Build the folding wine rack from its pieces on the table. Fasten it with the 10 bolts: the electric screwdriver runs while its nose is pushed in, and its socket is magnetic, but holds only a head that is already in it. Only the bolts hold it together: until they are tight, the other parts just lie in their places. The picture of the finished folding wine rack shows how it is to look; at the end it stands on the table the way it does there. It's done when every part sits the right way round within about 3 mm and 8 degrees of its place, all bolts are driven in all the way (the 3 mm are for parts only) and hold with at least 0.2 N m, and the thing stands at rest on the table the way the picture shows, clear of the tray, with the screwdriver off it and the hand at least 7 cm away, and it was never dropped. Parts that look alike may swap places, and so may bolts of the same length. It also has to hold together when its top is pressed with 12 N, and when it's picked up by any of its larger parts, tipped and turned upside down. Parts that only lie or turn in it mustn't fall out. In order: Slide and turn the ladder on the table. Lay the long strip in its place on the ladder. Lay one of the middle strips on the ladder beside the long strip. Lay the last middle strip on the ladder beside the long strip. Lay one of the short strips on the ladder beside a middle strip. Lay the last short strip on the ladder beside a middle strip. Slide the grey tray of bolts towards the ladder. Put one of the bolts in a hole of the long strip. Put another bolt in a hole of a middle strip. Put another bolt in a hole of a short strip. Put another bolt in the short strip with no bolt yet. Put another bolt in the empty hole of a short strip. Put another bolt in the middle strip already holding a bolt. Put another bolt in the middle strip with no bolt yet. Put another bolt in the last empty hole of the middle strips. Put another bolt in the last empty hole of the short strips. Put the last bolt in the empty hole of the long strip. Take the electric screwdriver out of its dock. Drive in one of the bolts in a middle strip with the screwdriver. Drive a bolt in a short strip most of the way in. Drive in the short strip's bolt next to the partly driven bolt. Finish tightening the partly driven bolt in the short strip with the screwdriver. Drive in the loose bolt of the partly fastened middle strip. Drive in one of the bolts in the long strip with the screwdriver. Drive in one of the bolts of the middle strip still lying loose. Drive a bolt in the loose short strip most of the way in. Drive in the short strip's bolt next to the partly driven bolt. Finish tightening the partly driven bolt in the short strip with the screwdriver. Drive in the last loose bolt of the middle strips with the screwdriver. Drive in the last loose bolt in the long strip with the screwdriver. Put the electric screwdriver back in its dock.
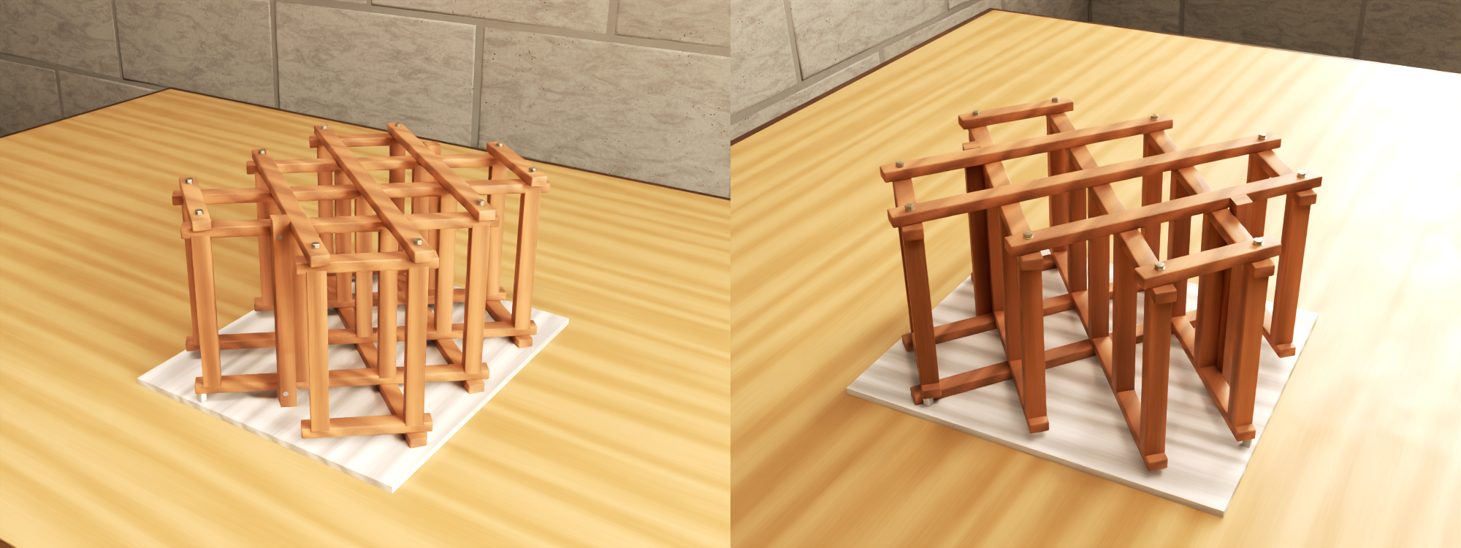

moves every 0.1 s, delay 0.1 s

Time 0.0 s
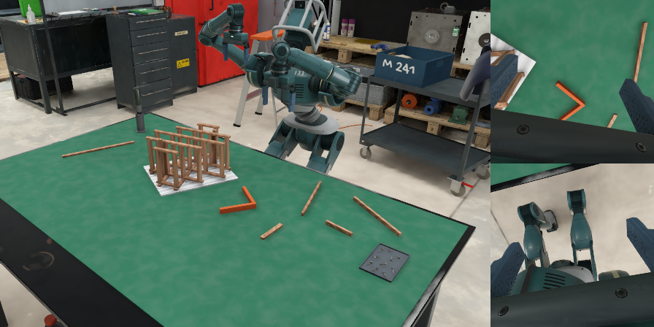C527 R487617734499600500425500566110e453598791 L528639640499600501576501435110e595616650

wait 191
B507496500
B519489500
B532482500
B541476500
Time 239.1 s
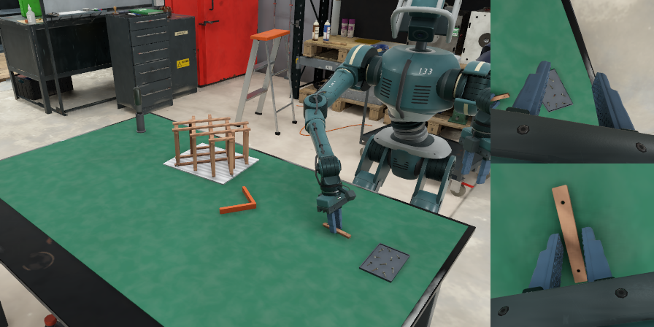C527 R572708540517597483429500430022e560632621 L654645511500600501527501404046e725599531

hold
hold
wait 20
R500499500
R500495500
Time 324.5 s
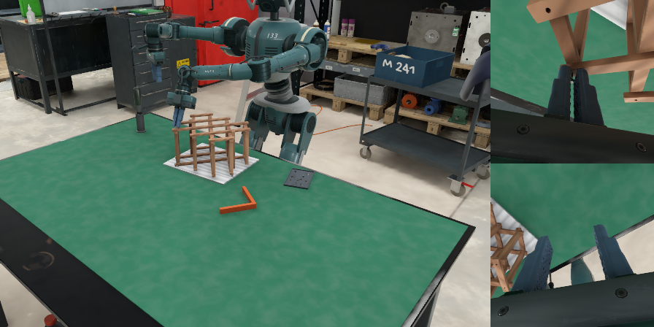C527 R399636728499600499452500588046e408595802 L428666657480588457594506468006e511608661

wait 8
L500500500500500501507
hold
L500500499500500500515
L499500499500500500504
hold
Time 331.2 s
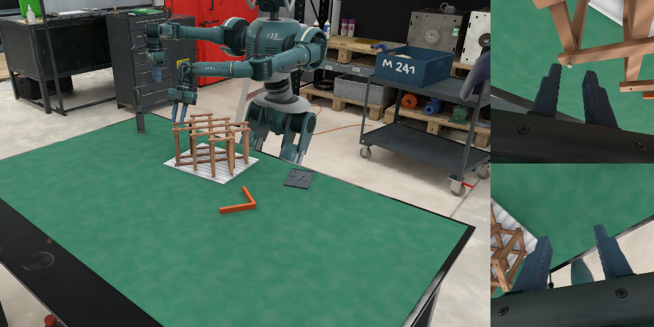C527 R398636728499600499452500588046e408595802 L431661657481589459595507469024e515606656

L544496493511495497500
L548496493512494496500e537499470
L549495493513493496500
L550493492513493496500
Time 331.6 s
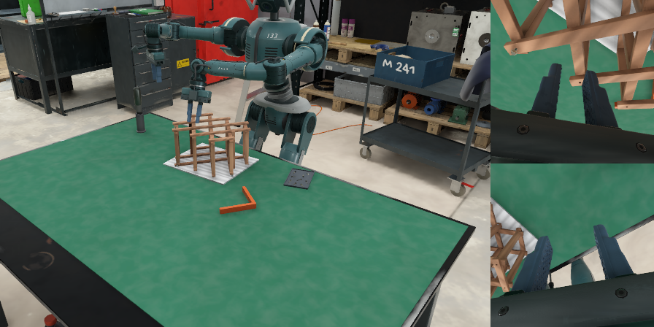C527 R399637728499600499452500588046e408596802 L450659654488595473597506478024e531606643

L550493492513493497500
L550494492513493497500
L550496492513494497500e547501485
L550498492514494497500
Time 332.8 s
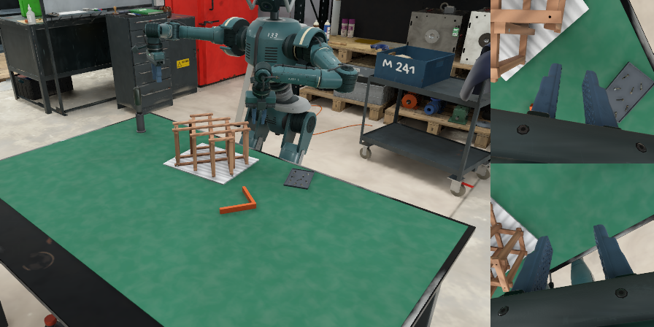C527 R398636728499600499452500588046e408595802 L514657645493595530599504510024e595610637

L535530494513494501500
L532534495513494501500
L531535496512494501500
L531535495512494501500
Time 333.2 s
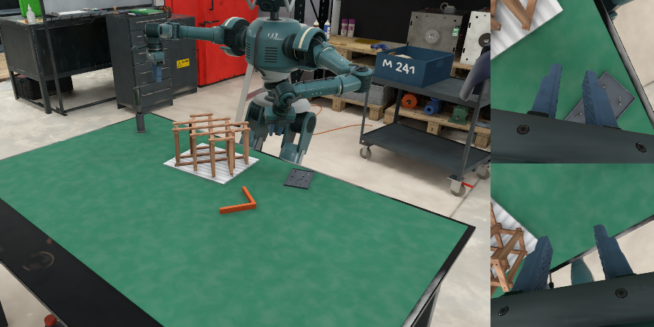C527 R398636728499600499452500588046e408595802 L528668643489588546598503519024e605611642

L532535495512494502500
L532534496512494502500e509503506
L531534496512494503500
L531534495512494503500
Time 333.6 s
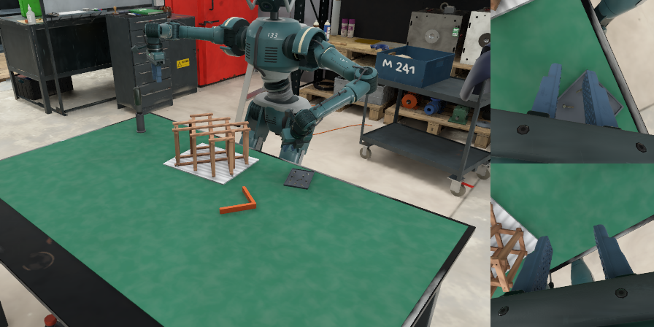C527 R399636728499600499452500588046e408595802 L544686641480576562596501529024e611614646

L531533495512494503500
L529532495511495504500
L523527496509496503500
L516518497507497502500
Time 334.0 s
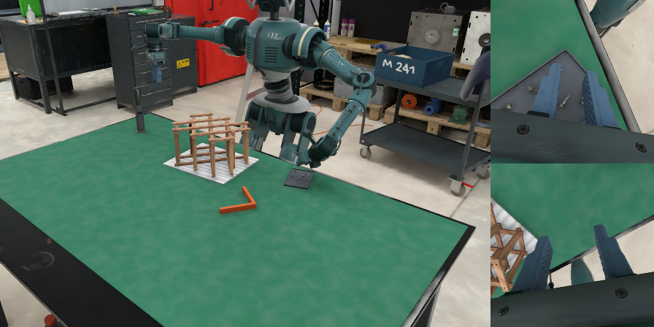C527 R399636728499600499452500588046e408595802 L557700638470563572593501538024e608622647

L510510498
L504504500501500500500
hold
L500500500
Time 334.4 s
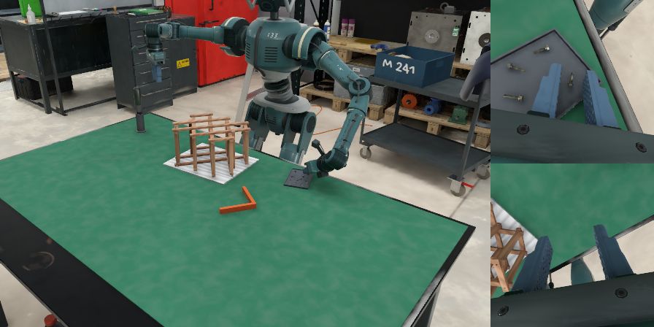C527 R398636728499600499452500588046e408595802 L560704638467558574592501540024e607624647

hold
hold
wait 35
L500500500500500500497
L500501500500500500507
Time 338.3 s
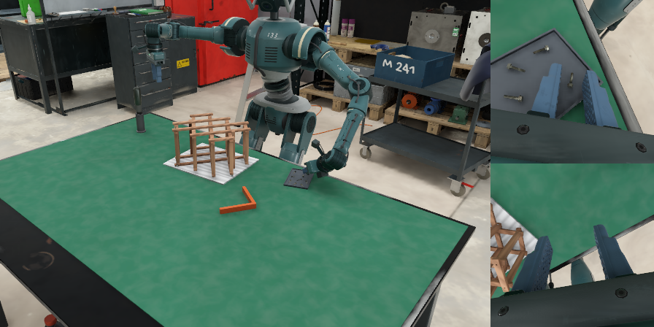C527 R398636728499600499452500588046e408595802 L560704638468559574592501540024e607624647

L500502500500500500490
L500503500500500500494
L501504500500501500493
L501504500
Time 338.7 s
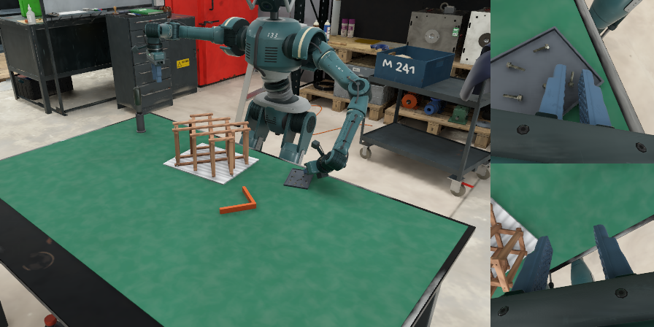C527 R398636728499600499452500588046e408595802 L560705638468559574592501539012e606625647

L501504500
L500504500
L500503501
L500502500
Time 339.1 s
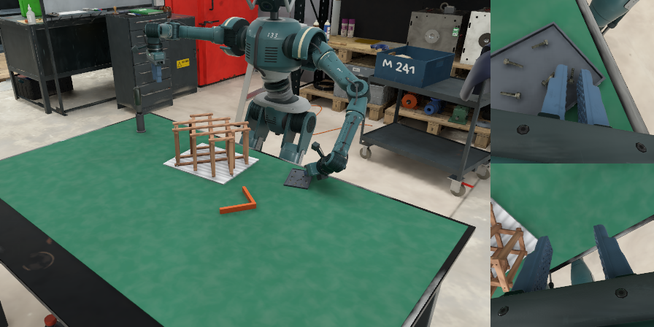C527 R398636728499600499452500588046e408595802 L561706638468559575592501539012e605626647

L500502500
L500503500
L500500500
hold
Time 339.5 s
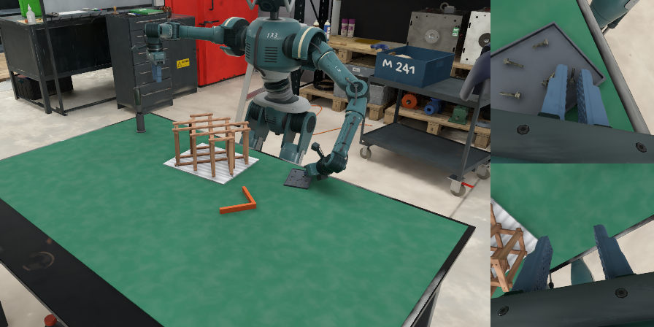C527 R398636728499600499452500588046e408595802 L560707638468558575592501539012e605627647

hold
hold
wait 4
L500501500500501500487
hold
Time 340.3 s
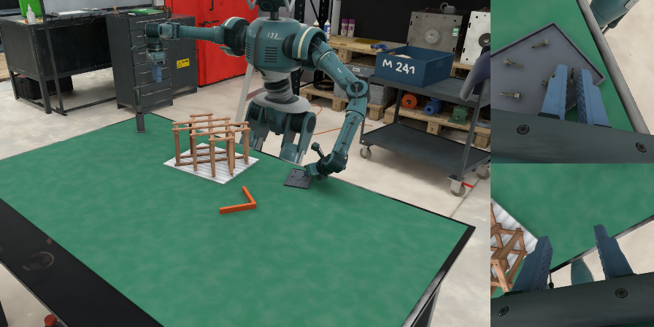C527 R398636728499600499452500588046e408595802 L561707638469559575592500538008e605626647

hold
hold
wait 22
L500498500
L499493500499500500500
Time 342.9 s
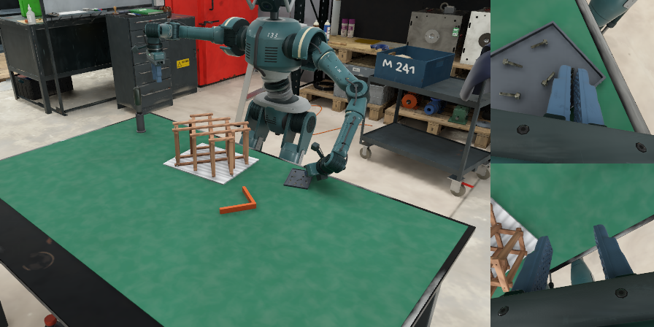C527 R398636728499600499452500588046e408595802 L561707638469558575593500538006e605627647

L497483501497500499500
L493474502493500498500
L489468503489501496500
L486464505486501494500
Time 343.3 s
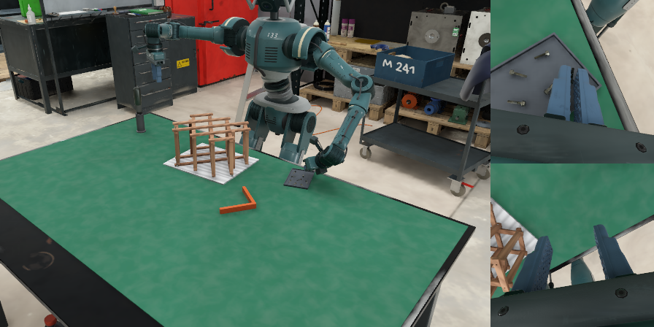C527 R398636728499600499452500588046e408595802 L559700638470563571593501538006e610620648

L484463506484501494500
L483462506484501494500
L483461506484501494500
L483461505483501494500
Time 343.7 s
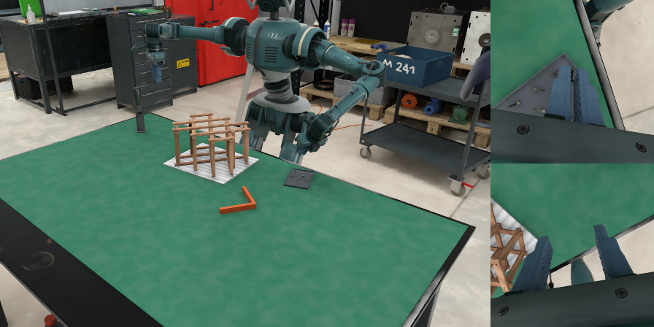C527 R398636728499600499452500588046e408595802 L551681641480583552593500536006e620606651

L484461506483502494500
L484461506484502494500
L481463506484501494500
L478467507483501495500
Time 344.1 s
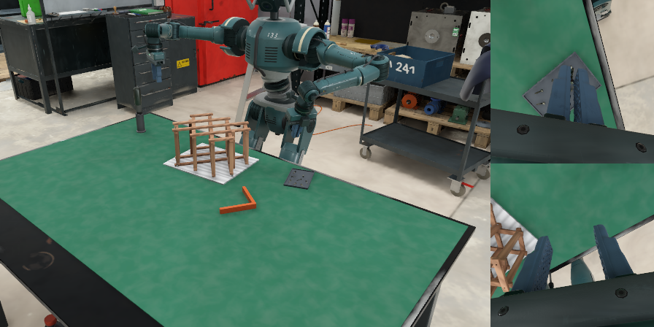C527 R398636728499600499452500588046e408595802 L545666643488594531594501534006e621603652

L474476508483502494500
L469486511483502494500e462511476
L464494513483501495500
L461498514483501495500
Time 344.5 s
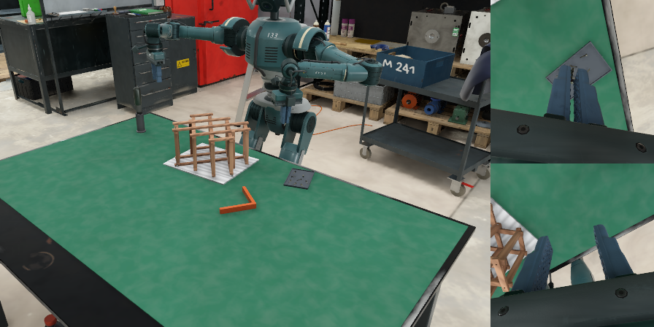C527 R399637728499600499452500588046e408595802 L532655647499600502595501531006e604608641

L460502515483501495500
L459504515483501495500e429502484
L460505516483501495500e427487489
L461506516482502495500e426478496
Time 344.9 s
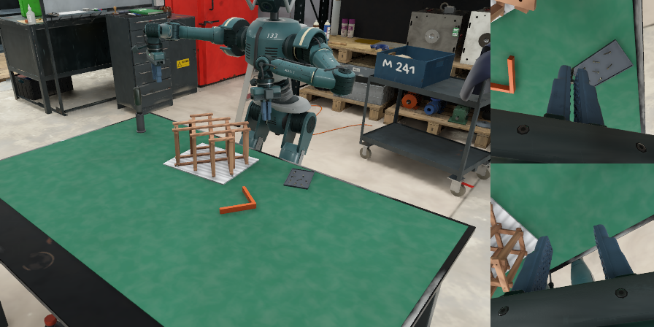C527 R399636727499600499452500588046e408595802 L516656653506598480596501530006e582611634

L465506514484502496500e434479503
L473505510488501497500e448483507
Re500501500 L483506506493501499500e468488507
L492505503497500499500
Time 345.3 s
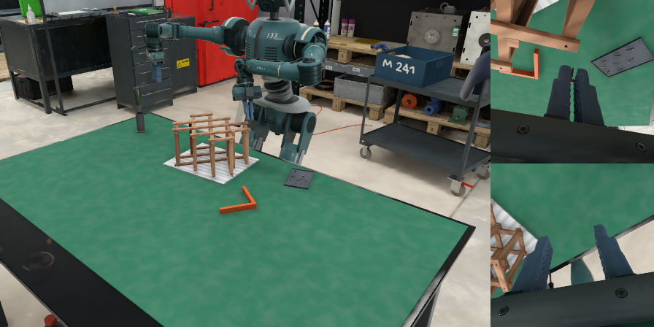C527 R398637728499600499452500588046e408596802 L500659659512589455596501527006e550601635

L498504502e494493502
Re500501500 L500505501
Le499494500
hold
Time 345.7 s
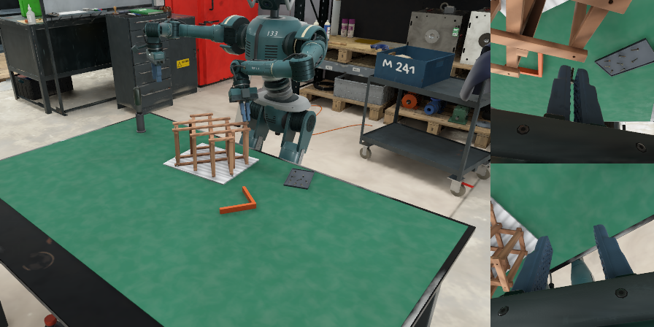C527 R399636728499600499452500588046e408594802 L499661659513588454596501528006e548600636

hold
L500501500
hold
hold
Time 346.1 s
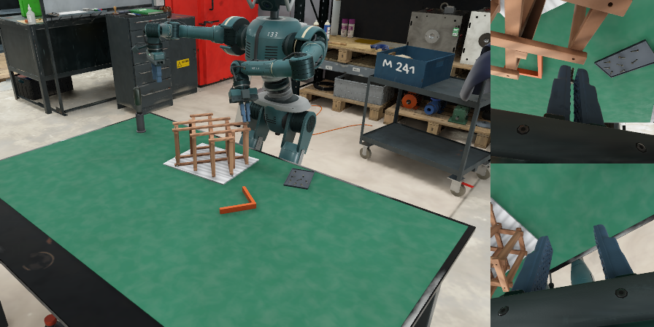C527 R398636728499600499452500588046e408594802 L499661659513588454596500528006e548599636

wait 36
L500501500
L500502500500500501500
L501503500
L501504500500500501500
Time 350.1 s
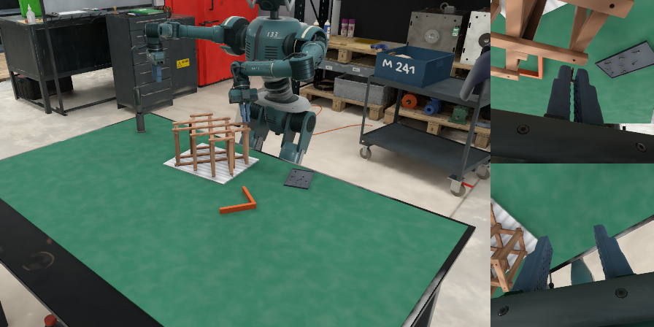C527 R398636728499600499452500588046e408594802 L499661659512588454596501528006e548599636

L500505501499500501500
L500504501499500501500
L500503500500500501500
L500503499
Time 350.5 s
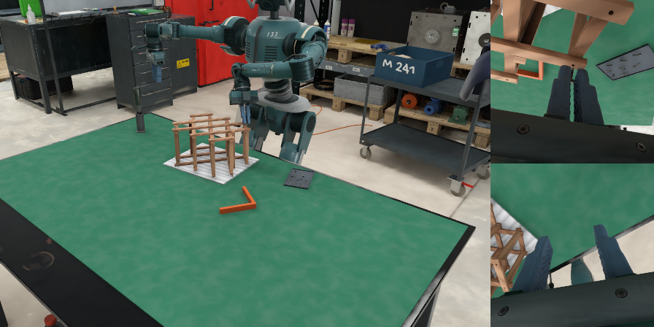C527 R398636728499600499452500588046e408594802 L499663659511588453596503528006e548600636

hold
L500502500
hold
L500502500
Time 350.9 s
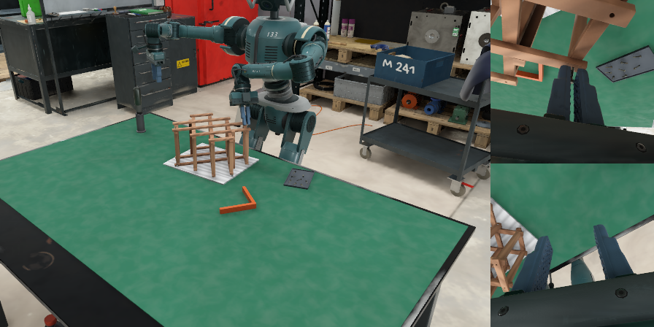C527 R398636728499600499452500588046e408594802 L499664659510588454596503528006e549600636

L500502500
L500502500
L500502500
L500502500
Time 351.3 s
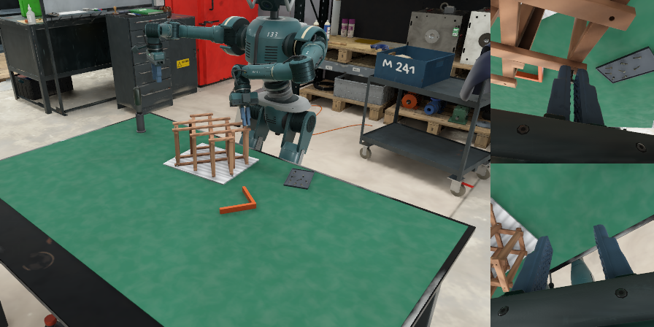C527 R398636728499600499452500588046e408594802 L499665659510588454596503528006e549601636

L500503500
L500503500
L500502500
hold
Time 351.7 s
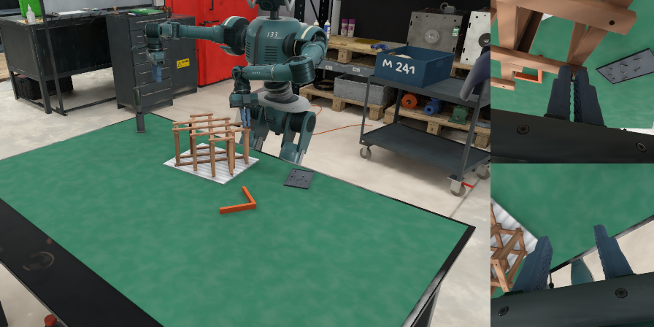C527 R398636728499600499452500588046e408594802 L499666659510588454596503528006e549602636

L500501500
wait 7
L500501500500500500507
hold
L500501500500500500514
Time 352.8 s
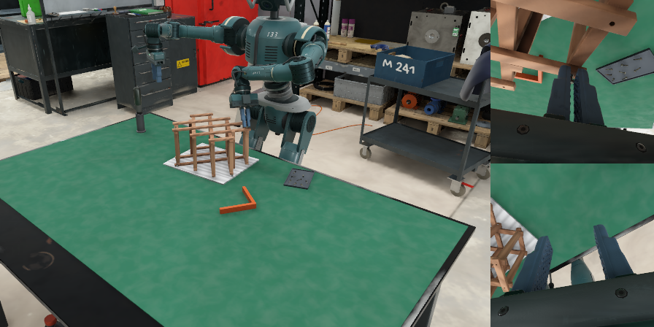C527 R399636728499600499452500588046e408594802 L499666659510588453596503528006e548602636

L500501500500500500504
hold
hold
L500499500501500500503
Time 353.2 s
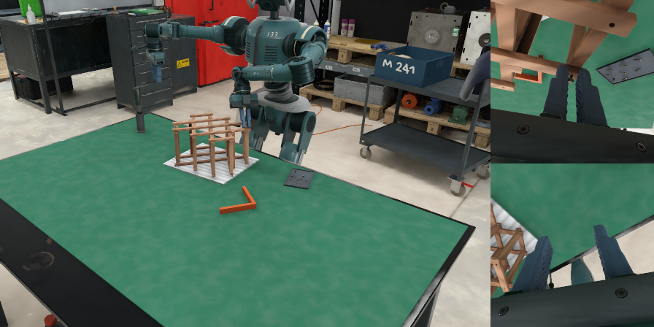C527 R398636728499600499452500588046e408594802 L499667659511588453596503528010e548602636

hold
L500498500500500500507
L500495500
L500492500500500500504
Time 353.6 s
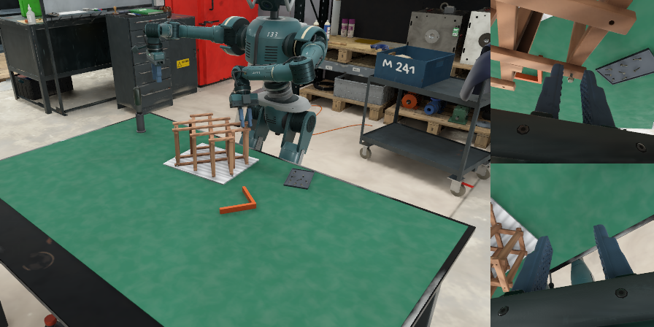C527 R398636728499600499452500588046e408594802 L499666659511588454596503528020e549602636

L500492500
L500494500
L500496500
hold
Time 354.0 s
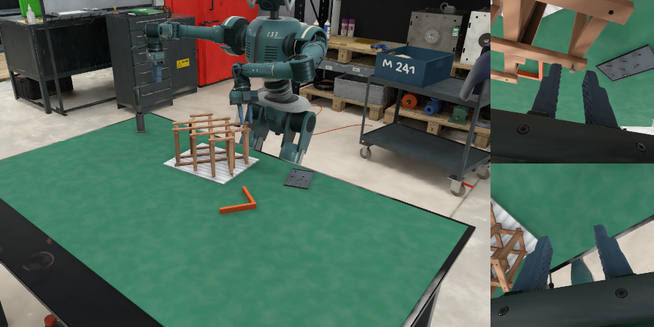C527 R398636728499600499452500588046e408594802 L499663659511588454596503528024e549600636

hold
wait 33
L503500498501501501500
L508501495503501501500
L516501491507502502500
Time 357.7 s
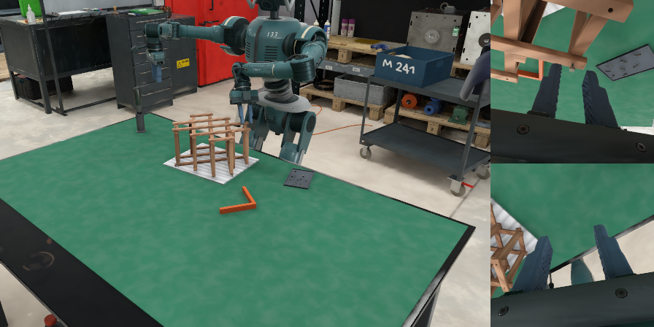C527 R398636728499600499452500588046e408594802 L499663659510588454596503527024e550600635

L526502487512503503500
L533502482515503503500e568496495
Re500502499 L536502480517504504500
L538503479517504504500e575498509
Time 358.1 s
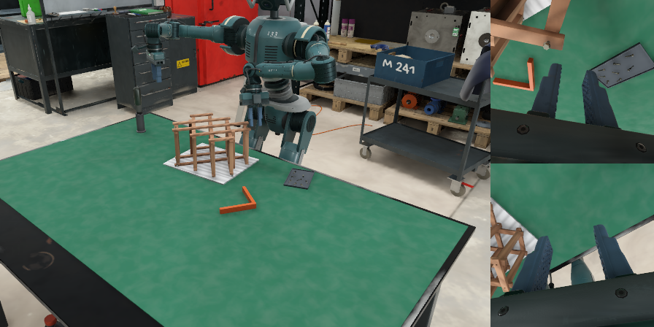C527 R398636727499600499452500588046e408593802 L510663653505595469597503524024e572599633

L538502479517504503500
L537499479517504503500
L539501480518504502500
L539501479518505502500
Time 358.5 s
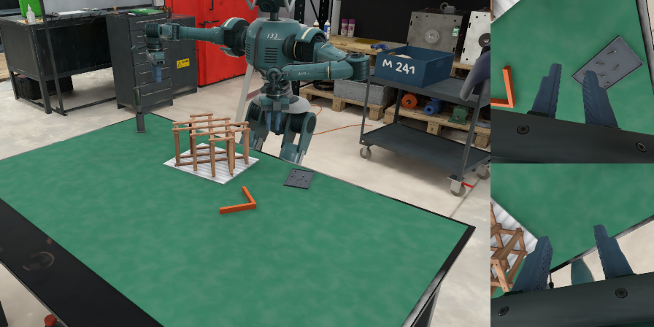C527 R398636728499600499452500588046e407596802 L526664644498600495598503519024e602599639

L538499479517505502500
L537501481517505501500
L535505483518505501500
L528513486518504501500
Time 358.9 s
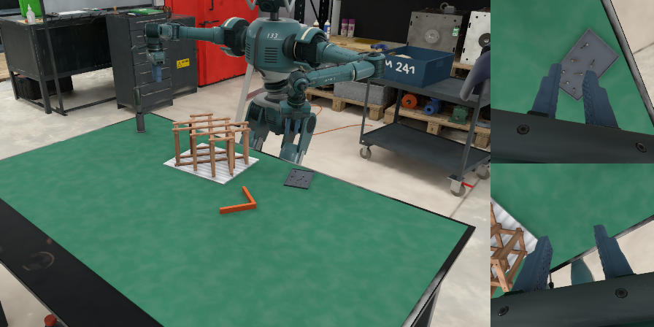C527 R399636728499600499452500588046e407596802 L544664636495597522599503513024e617600648

L519524493517504500500
L511534498517505500500
L507540500517505500500e474511484
L505543501517505500500
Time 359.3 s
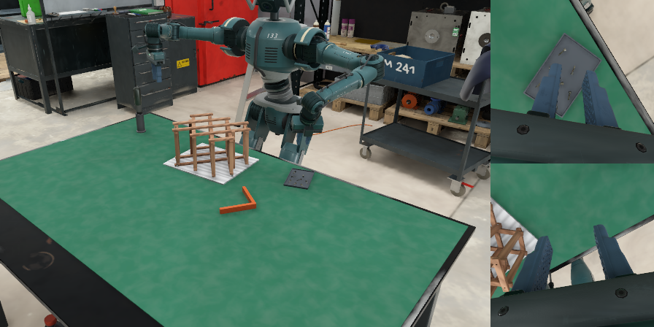C527 R399636728499600499452500588046e408596802 L553673632495587548600502507024e614602646

L504543502517505500500
L503543502517504499500
L503541501516504499500
L504534501513504499500
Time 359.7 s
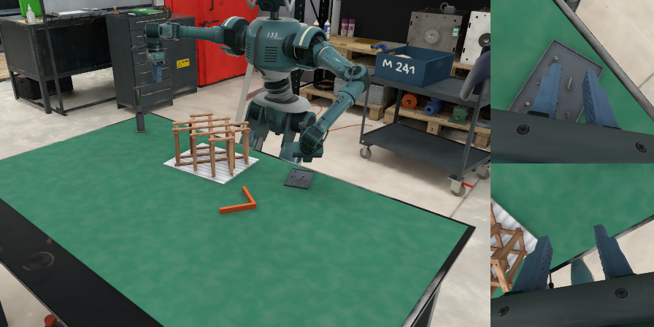C527 R399636728499600499452500588046e407595802 L555694633500568573600501499024e593617639

L503524501509503499500
L501514500505501500500
hold
hold
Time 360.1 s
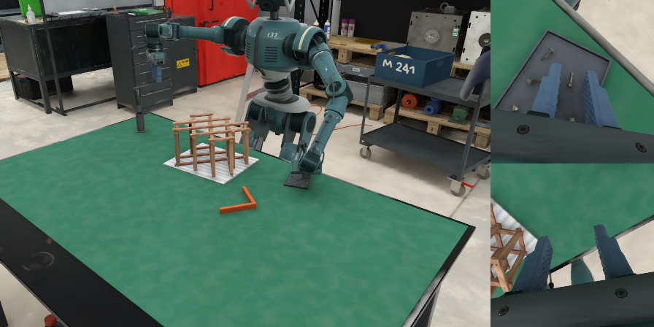C527 R398636728499600499452500588046e407595802 L556703633503558581600501496024e584625639

hold
hold
hold
hold
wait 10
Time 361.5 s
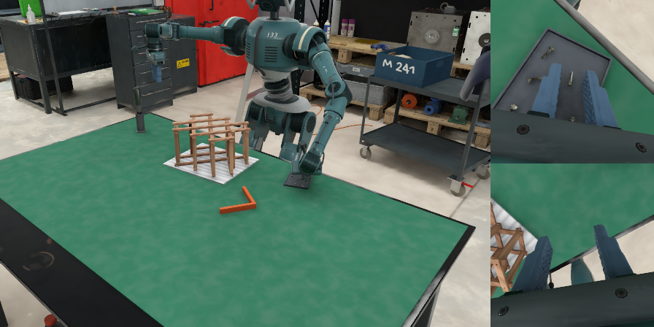C527 R398636728499600499452500588046e408595802 L556703633503559581600501496024e584625639

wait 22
L500500500500500500497
L500501500500500500507
L501502500500500500504
L501503501
L500504501500500500507
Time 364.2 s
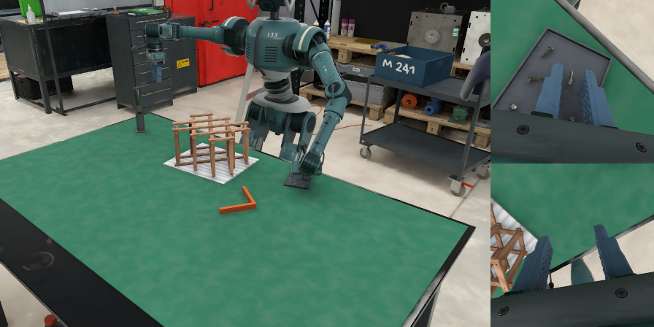C527 R398636728499600499452500588046e408595802 L556704633503559581600501496015e584625639

L500505501
L500504500
L500503500
L500503500
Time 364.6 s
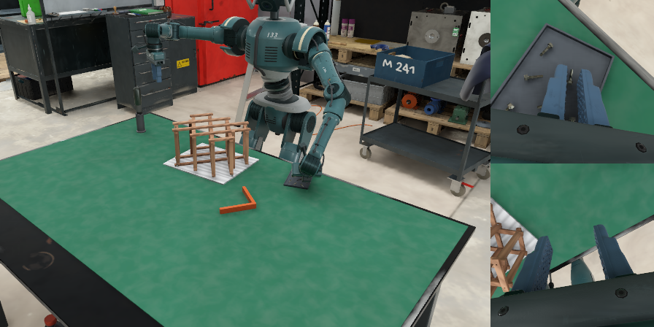C527 R398636728499600499452500588046e408595802 L556706634503559581600501496013e583626639

L500503500
L500502500
L500502500
L500503500
